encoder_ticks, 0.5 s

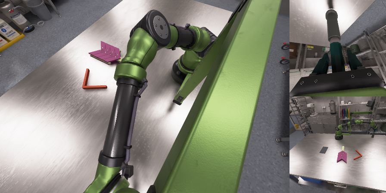R joints -60 60 58 65 -37 42 -42, -74 663 918, -45 55 -71, -77 -64 0, 58. Camera 11 450 1282, 21 -34 -92, -85 -52 0
1366,2732,2704,2787,1623,2527,1573,58

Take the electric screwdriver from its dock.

1354,2745,2699,2771,1621,2526,1572,18
